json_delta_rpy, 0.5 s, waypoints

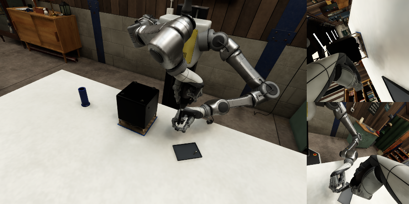R 633 206 252, -1 -1 -100, -59 81 0, 27, tips 15 27 134, 26 70 135, 7 70 135, -12 47 60. L 632 204 81, 95 -16 -27, 16 99 -5, 0, tips 19 -47 122, 20 -57 123, 7 -48 70, -11 -45 62. Base. Camera 1117 276 599, -73 -30 -62, -43 90 7

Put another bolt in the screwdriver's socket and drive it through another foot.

{"right": {"position": {"x": -21.8, "y": -27.4, "z": 70.3}, "rotation": {"roll": 0.1, "pitch": -0.1, "yaw": -15.4}, "grip": 0.12, "thumb": {"thumb_x": 4.0, "thumb_y": 30.0, "thumb_z": -10.0}, "index": {"index_x": -2.4, "index_y": -14.1, "index_z": -4.8}, "middle": {"middle_x": -0.3, "middle_y": -14.7, "middle_z": -6.6}, "ring": {"ring_x": 0.0, "ring_y": 0.1, "ring_z": 0.0}}, "left": {"position": {"x": 0.8, "y": 26.4, "z": -6.2}, "rotation": {"roll": -13.4, "pitch": 18.6, "yaw": -0.3}, "grip": 0.04, "thumb": {"thumb_x": -1.7, "thumb_y": 10.4, "thumb_z": -0.2}, "index": {"index_x": -1.1, "index_y": -8.0, "index_z": 0.0}, "middle": {"middle_x": 0.1, "middle_y": 0.2, "middle_z": 7.4}, "ring": {"ring_x": 0.0, "ring_y": 2.5, "ring_z": 9.5}}}
